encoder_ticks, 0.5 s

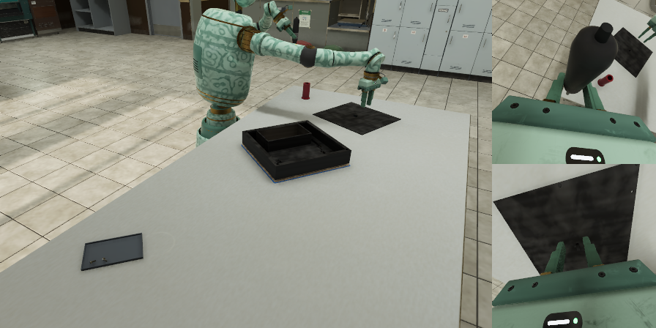R joints 89 62 -72 46 116 -108 -88, 543 -611 846, 0 0 -100, -96 -28 0, 34. L joints 91 26 -55 132 98 -114 90, 472 11 1059, 56 -48 -67, -65 -76 0, 35. Torso joints 220. Base. Camera -533 -1861 1407, 30 81 -50, 94 -35 0
3064,2748,1225,2575,3368,817,1050,34,3087,2345,1426,3544,3158,748,3071,35,220,0,0,2048

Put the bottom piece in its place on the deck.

2994,2805,1175,2757,3360,937,1128,26,3089,2345,1426,3545,3159,747,3072,26,220,0,0,2048
